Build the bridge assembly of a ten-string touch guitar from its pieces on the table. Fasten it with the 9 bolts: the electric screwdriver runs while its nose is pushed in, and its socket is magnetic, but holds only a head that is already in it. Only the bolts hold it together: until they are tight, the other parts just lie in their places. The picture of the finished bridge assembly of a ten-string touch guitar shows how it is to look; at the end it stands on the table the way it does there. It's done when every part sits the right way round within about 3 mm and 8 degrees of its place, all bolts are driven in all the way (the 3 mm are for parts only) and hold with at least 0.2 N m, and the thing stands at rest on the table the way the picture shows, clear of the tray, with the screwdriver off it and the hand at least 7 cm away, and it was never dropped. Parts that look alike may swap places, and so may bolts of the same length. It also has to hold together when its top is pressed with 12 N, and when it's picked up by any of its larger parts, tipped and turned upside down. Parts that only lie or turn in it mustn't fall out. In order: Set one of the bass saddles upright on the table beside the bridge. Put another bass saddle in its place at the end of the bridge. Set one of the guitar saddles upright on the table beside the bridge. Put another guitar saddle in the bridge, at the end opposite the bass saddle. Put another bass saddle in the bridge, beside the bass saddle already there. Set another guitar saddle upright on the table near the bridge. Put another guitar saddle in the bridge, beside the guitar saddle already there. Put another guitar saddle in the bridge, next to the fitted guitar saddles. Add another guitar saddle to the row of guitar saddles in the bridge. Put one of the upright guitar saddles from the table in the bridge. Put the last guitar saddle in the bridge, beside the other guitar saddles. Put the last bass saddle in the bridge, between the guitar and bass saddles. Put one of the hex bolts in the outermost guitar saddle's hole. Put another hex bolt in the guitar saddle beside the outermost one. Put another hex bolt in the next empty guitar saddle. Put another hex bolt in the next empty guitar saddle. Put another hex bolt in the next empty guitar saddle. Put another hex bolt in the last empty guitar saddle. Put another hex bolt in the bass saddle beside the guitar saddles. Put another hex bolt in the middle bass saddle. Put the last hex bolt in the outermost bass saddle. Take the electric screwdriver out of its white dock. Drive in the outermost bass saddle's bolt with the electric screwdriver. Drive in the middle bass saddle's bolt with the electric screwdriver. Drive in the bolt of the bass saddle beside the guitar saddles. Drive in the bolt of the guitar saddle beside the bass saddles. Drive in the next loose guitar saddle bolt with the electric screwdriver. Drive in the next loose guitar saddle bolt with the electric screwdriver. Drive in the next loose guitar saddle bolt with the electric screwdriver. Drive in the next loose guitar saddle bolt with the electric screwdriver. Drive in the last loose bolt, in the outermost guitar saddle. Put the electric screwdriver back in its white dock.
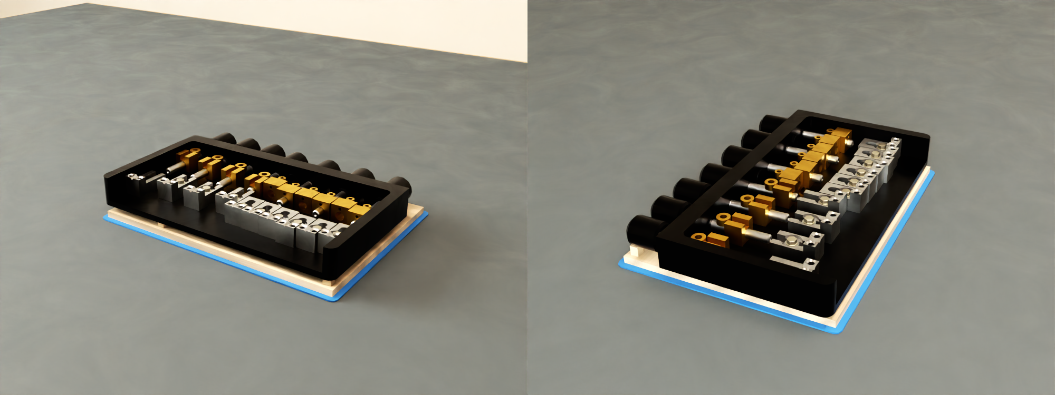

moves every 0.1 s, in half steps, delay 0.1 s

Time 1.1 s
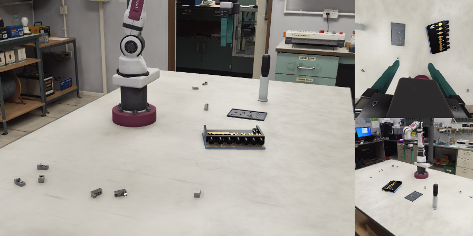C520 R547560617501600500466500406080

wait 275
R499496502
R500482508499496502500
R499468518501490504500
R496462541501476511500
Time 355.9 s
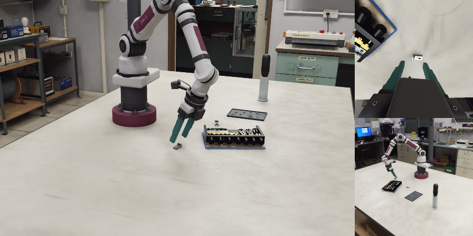C520 R504628556469591526436500423051

R500512500
R500512500500498500500
R501510498
R502506499
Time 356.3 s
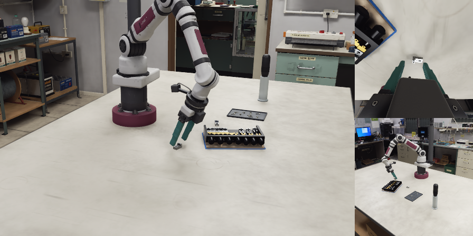C520 R504631556468591526438500422051

R502504501
hold
hold
R500500500500500500460
R500500500500500500460
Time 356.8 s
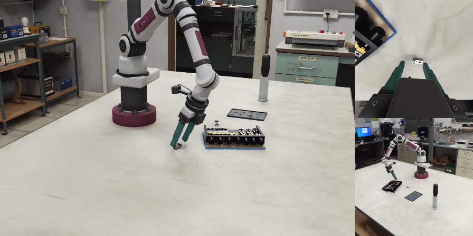C520 R504632556468591526438500422051

R500500500500500500460
R500500500500500500464
hold
hold
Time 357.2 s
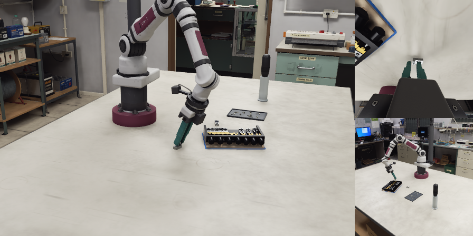C520 R504632556468591526438500422011

hold
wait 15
R500488500
R502470501
R515452505500492500500
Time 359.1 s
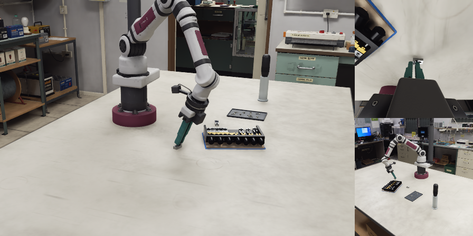C520 R504631556468591525438500422006

R534440510500484500500
R557444517500476500500
R577458528502468501500
R589472537502462501500
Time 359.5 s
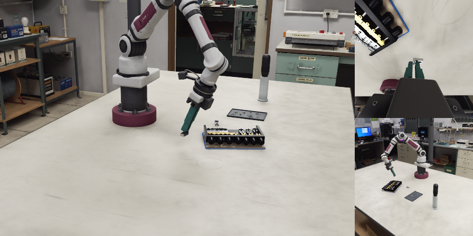C520 R511619558466592521447500415006

R591482546502460501500
R591494551502460499500
R588506554502462499500
R580514553501466498500
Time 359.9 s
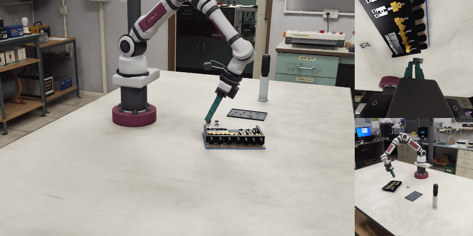C520 R530615567460591511473500404006

R567518554501470496500
R552522549501474496500
R538526539501480498500
R524528526501488498500
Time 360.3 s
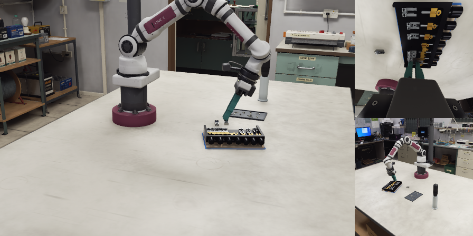C520 R545618578459591501496500400006

R511528514
R503518503
hold
R500502500
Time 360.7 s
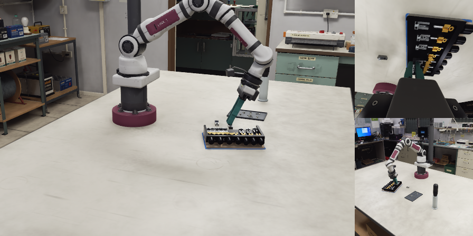C520 R548623582459591499502500400006

hold
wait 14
R500510500
R499522502
R499524502
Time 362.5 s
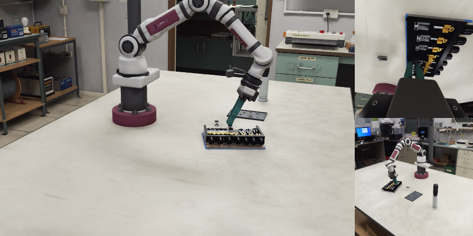C520 R548624582460591499502500400006

R500514500500498500500
hold
R502500501
hold
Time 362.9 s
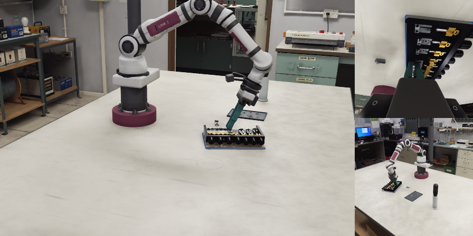C520 R548628582459591499502500400006

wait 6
R499500498
R497500497
hold
hold
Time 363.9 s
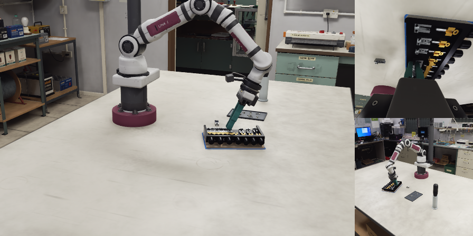C520 R548628582459591499502500400006

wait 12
R500500500500500500515
R500500500500500500506
hold
hold
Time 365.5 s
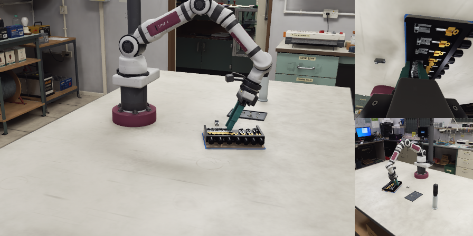C520 R548628582459591499502500400021

hold
hold
R500492500
R501476504
R497470522500500500509
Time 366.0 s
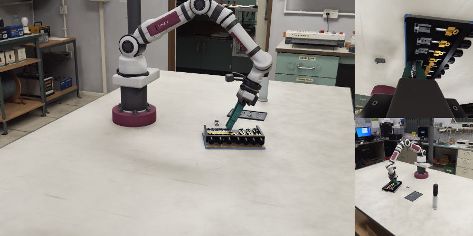C520 R548627582459591499502500400012

R496474549500502500500
R489484572500502500528
R479492583
R475500584502500501523
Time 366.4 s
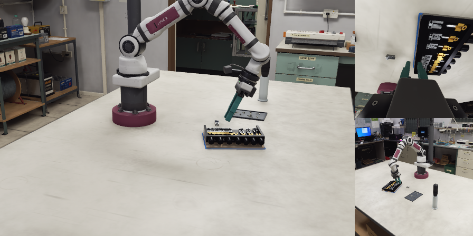C520 R547622591460592499502500400027

R474508578
R476516564
R483522549
R490524533501502502500
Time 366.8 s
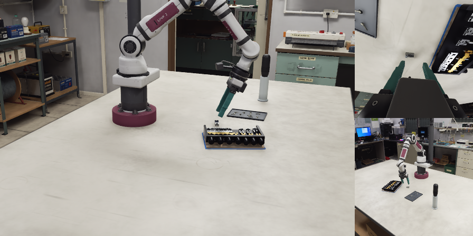C520 R541624607460592499502500400050

R495524517
R498518508
hold
hold
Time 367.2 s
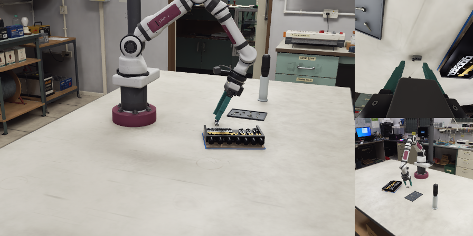C520 R540628612459591499501500400050

hold
hold
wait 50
R500504500
R499508502
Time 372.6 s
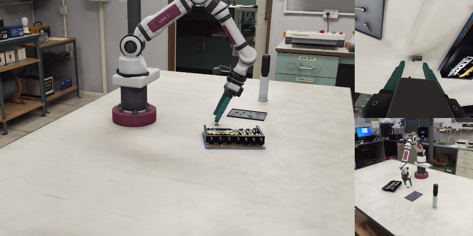C520 R540629612459591500501500400050

R499510502
R499512502
R500510500501498498500
R500508500
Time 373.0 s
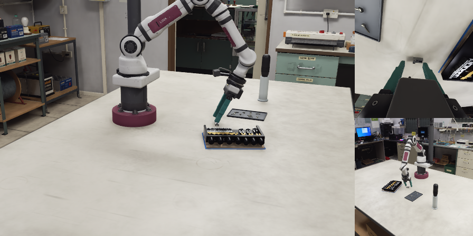C520 R540631612459591500501500400050

R500504500500500500500
hold
hold
R500500500500500500460
R500500500500500500460
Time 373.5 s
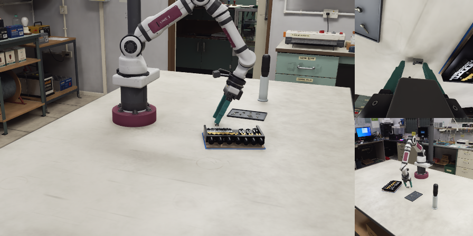C520 R540632612459591500502500400050

R500500500500500500460
R500500500500500500460
R500500500500500500468
hold
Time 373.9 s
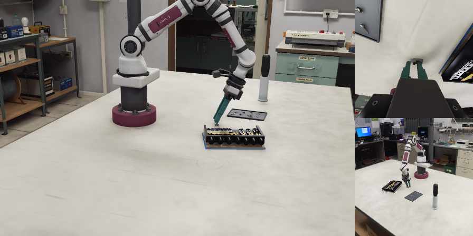C520 R540632612459591500502500400011

hold
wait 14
R500488500
R499474498
R504458487
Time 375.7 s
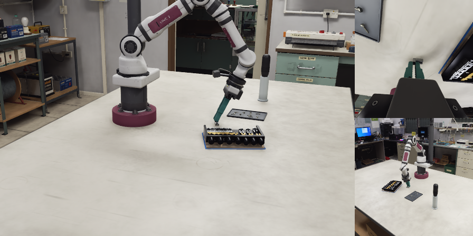C520 R540631612459591500502500400007

R514446475
R526450456
R536464436
R542480425
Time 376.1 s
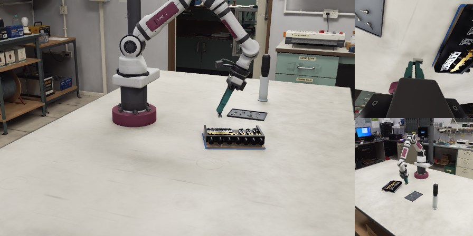C520 R543621607460591500502501400007

R538494422
R531502424
R524508428
R514514439
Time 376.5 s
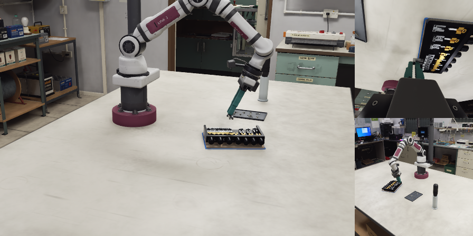C520 R550618591459591500501501400007

R508520452
R504522472
R501520490
R499514498
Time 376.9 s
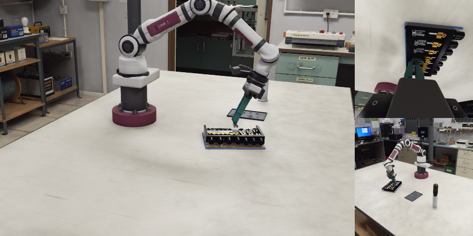C520 R552622581459591500502501400007

hold
hold
hold
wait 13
R501506498
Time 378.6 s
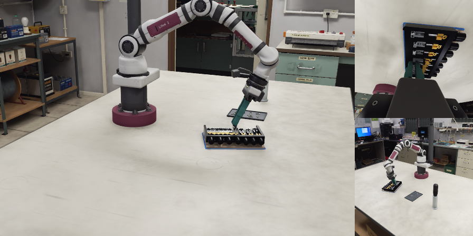C520 R552624580459591500502500400007

R499518498
R499526498
R498520499
hold
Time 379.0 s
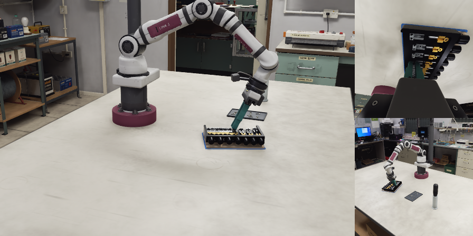C520 R552627580459591500502500400007

hold
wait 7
R501500498
R499500496
hold
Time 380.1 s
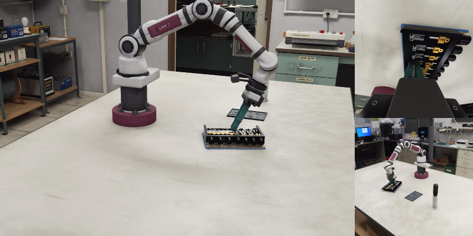C520 R552628580459591500502500400007

hold
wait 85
R500500500500500500514
R500500500500500500506
R500498500
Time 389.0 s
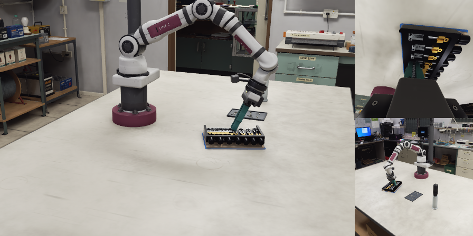C520 R552628580459591500502500400012

R499486502
R499470502500498500500
R509454517503488497500
R524446539505476491519
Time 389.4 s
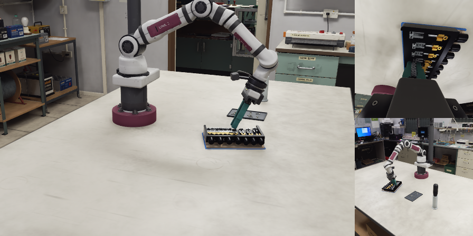C520 R552625580459591499502500400013

R539452558508466488500
R551464574511456485538
R554476585511452485500
R551486588511450485535
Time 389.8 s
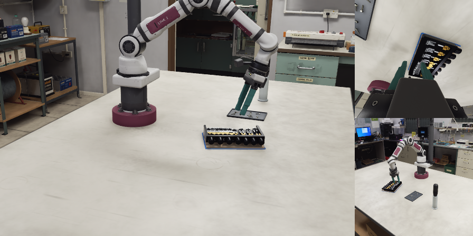C520 R560615591468595495527504404046

R546494591511450485500
R541498592511452485500
R536500596513452485500
R529502597513452485500
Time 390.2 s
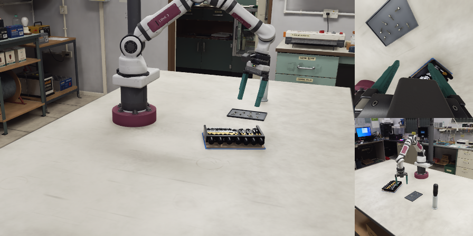C520 R569613611481598492560505420080

R524508595513454485500
R520514594512454487500
R514516586510460488500
R509518574510466488500
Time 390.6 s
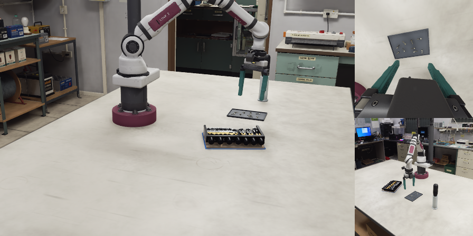C520 R575614631493600496584504447080

R505524554509476492500
R500530534506484495500
R499524518503492497500
hold
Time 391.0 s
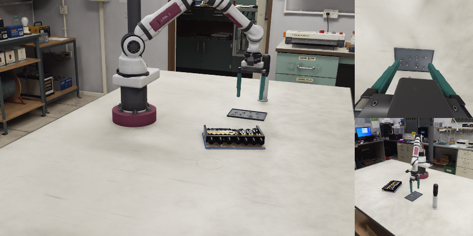C520 R576619643499600499593501464080

hold
hold
hold
hold
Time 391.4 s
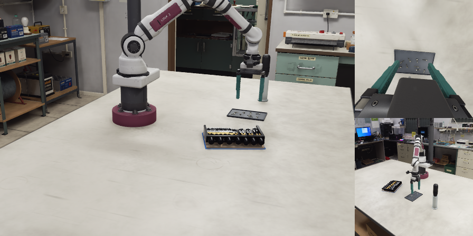C520 R576620644500600500594500465080

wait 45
R497494495502496501500
R495486490502490499474
R483486480504478499500
R467494471508466500460
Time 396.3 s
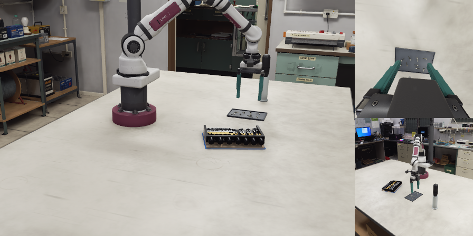C520 R575618643500600501595500470067

R462512468511462499460
R467534471509464498465
R477546478504474499500
R489548486502486499500
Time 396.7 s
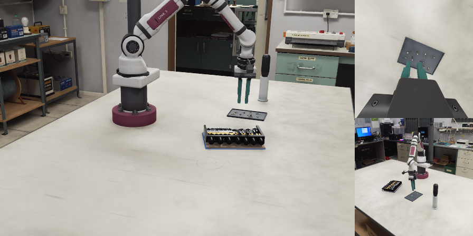C520 R568623636500600508600501496011

R495540494
R499532498
R501518498500500500500
R502508501
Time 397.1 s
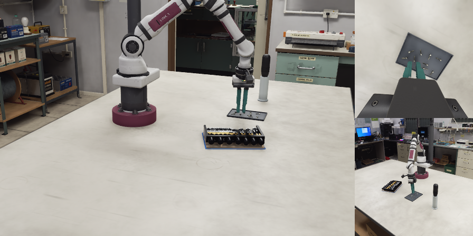C520 R567631635500600509600500500011

hold
R500500500
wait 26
R500504500
R499514502500502500500
